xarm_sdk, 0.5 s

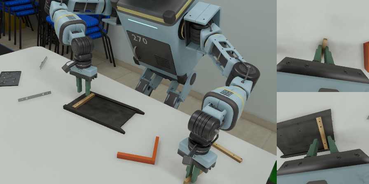R 494 -46 825, 0 0 -100, 17 -99 0, 32. L 561 535 775, 0 0 -100, -14 -99 0, 10. Base. Camera 1223 771 1461, -70 -51 -50, -62 78 8
right.set_servo_cartesian([494.5, -46.3, 825.3, -179.7, 0.0, 9.5])
right.set_gripper_position(250)
left.set_servo_cartesian([560.8, 534.8, 774.9, -180.0, 0.2, -8.0])
left.set_gripper_position(79)
base.move(0.0, 0.0, 0.0)

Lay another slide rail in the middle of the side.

right.set_servo_cartesian([493.1, -45.7, 828.5, -174.4, 2.0, -1.5])
right.set_gripper_position(300)
left.set_servo_cartesian([561.2, 529.6, 803.2, -180.0, 0.2, -9.0])
left.set_gripper_position(1)
